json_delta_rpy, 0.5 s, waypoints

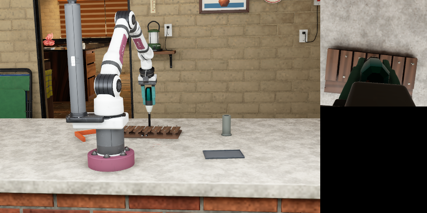R 502 -77 145, 30 0 -95, -4 -100 -1, 33. Camera -1460 -347 487, 98 11 -18, 11 -99 -2

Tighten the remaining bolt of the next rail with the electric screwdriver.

{"arm": {"position": {"x": -0.6, "y": -1.0, "z": -5.6}, "rotation": {"roll": 0.4, "pitch": -0.8, "yaw": 0.0}, "grip": 0.00}}
